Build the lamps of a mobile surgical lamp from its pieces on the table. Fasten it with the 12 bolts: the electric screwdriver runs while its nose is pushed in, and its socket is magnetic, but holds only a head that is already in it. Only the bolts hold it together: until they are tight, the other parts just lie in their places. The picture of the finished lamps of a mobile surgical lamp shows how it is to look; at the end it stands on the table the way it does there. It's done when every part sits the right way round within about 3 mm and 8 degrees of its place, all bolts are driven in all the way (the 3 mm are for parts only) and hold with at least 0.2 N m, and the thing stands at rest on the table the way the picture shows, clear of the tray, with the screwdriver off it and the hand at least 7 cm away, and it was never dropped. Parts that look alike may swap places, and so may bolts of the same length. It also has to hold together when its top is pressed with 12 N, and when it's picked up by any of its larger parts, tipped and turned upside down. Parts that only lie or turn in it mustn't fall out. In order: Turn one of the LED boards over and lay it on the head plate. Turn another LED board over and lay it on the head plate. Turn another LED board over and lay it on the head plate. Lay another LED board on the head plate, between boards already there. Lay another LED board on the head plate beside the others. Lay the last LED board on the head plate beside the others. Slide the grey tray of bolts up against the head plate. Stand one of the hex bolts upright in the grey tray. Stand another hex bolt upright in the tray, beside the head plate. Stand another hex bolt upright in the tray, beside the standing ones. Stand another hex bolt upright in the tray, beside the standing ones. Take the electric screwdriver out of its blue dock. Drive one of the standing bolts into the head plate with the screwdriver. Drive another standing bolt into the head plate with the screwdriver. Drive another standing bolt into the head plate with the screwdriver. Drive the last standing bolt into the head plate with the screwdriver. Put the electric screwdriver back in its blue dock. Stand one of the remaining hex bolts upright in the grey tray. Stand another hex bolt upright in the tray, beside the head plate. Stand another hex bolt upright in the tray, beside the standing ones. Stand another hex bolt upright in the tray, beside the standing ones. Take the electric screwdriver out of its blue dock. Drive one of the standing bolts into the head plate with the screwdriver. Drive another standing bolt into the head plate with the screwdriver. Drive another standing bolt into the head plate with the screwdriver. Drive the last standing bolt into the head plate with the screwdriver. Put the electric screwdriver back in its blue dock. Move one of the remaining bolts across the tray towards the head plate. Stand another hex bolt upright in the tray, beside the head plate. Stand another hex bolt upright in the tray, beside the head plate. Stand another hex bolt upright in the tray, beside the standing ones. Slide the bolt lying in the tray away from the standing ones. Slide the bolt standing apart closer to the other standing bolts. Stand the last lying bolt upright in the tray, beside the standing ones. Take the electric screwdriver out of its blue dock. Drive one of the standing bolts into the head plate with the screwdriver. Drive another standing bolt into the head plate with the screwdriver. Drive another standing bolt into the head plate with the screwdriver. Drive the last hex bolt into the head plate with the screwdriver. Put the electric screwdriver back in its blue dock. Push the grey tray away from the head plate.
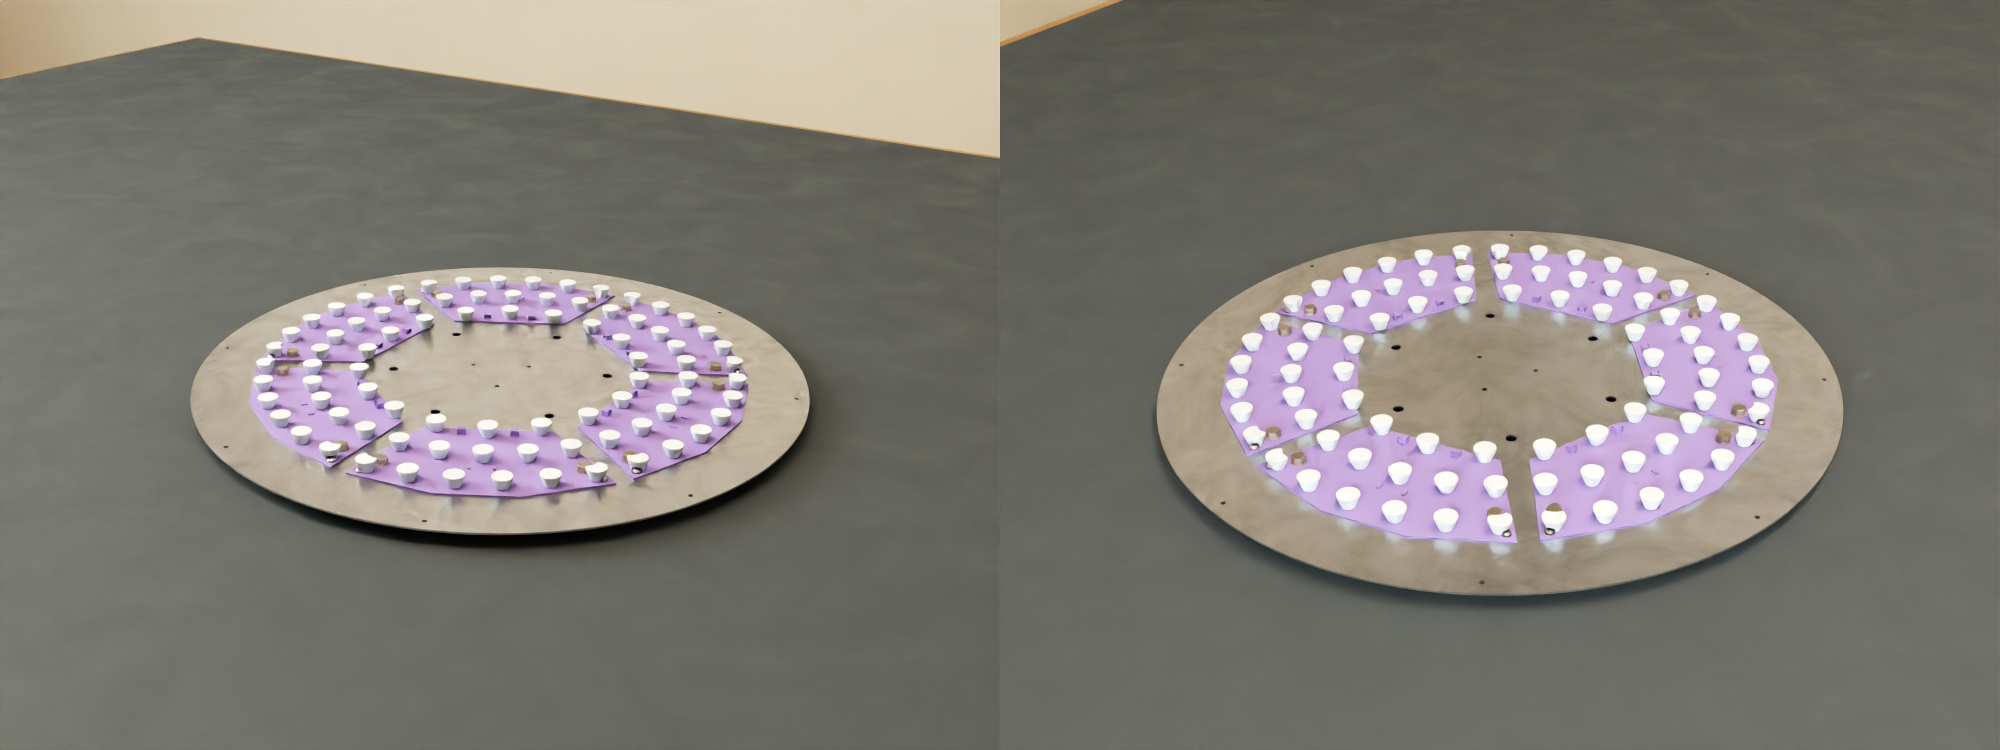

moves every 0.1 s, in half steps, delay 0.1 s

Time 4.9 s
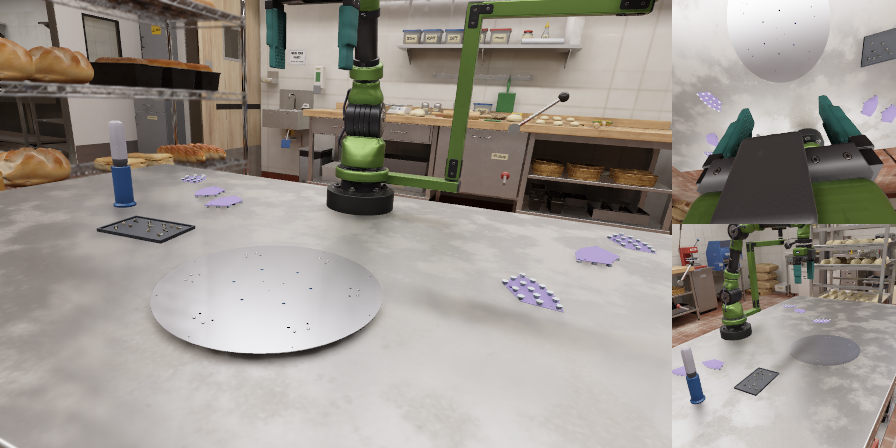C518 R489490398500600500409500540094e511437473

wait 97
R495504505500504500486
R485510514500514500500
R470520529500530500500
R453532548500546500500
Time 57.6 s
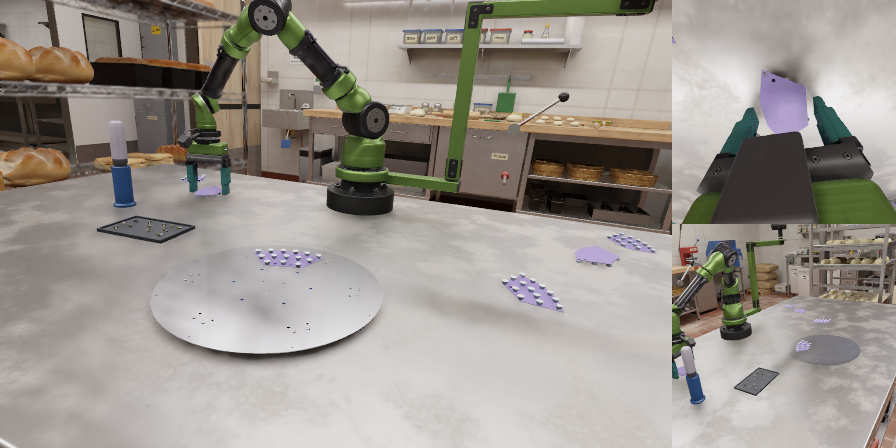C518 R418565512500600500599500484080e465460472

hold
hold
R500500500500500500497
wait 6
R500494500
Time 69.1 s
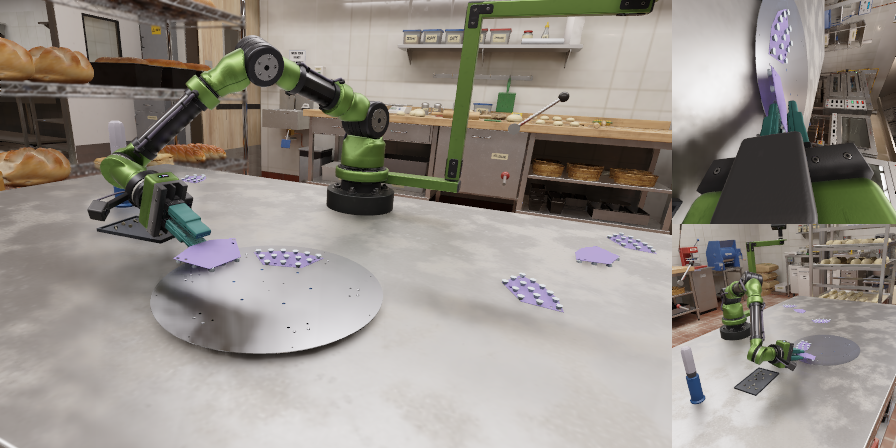C518 R448556398576537446531407479014e463485447

R500500500500500500497
hold
R500500500500500500497
hold
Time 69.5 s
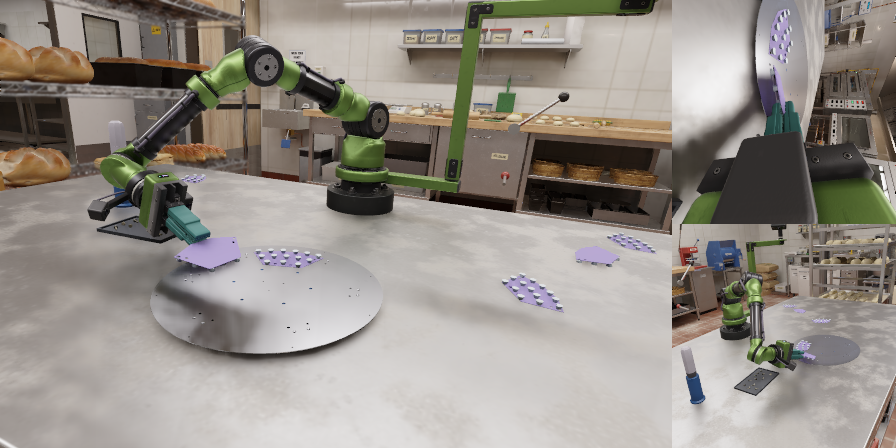C518 R448556398576537446531407479006e463485447

hold
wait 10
R498494507
R494486518
R491484529
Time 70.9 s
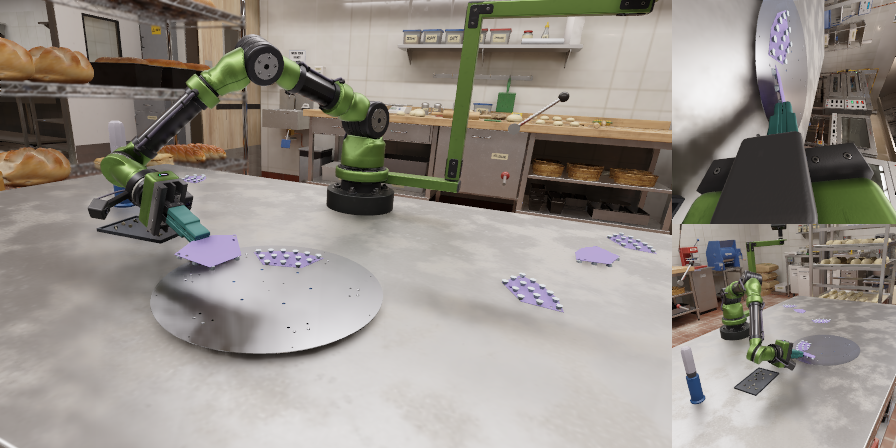C518 R448555399576537446531407479000e463485448

R490484534501500502500
R490484538497498505500
R487484543491494506500
R487486545481488513500
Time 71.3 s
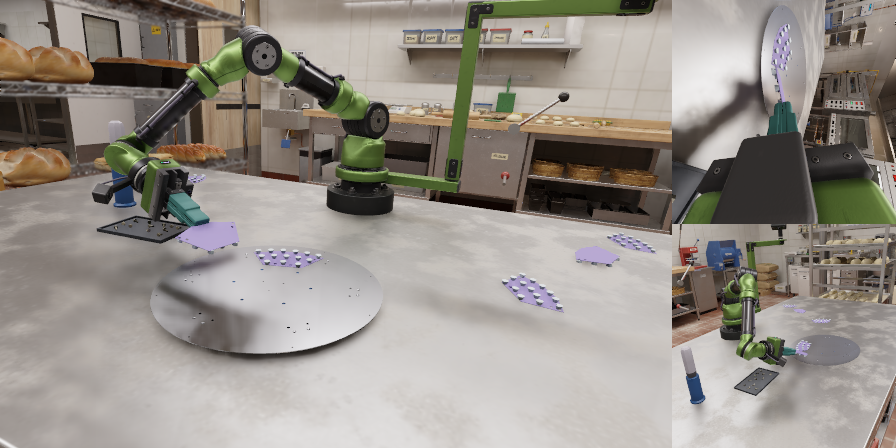C518 R446551407575538446533408480000e462480452

R487486545469484523500
R487486543458478530500
R487488543452474536500
R488490540446472539500
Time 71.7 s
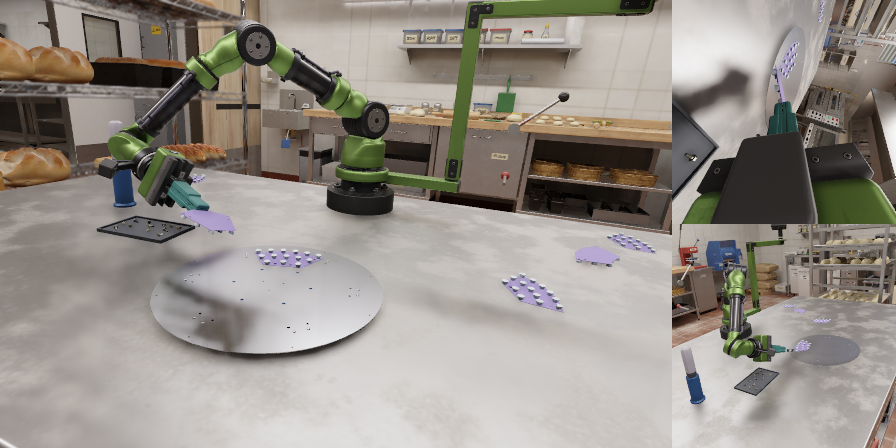C518 R443548417575539446551414509000e458476460

R491492538441470543500
R493494529438466546500
R495494520434464547500
R499496513431462550500
